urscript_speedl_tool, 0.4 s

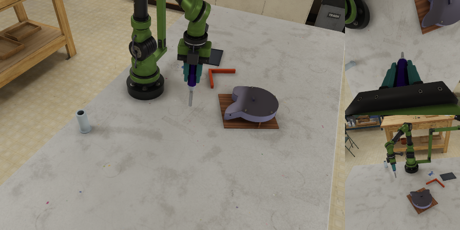R 72 539 721, 0 100 1, 98 0 -18, 28. Camera 811, 1 70 71, 100 -1 0

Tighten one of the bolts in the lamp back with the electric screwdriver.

speedl(in_tool([0.117, 0.204, 0.011, 0.00, -0.01, -0.65]), a=5)
rq_move(255)
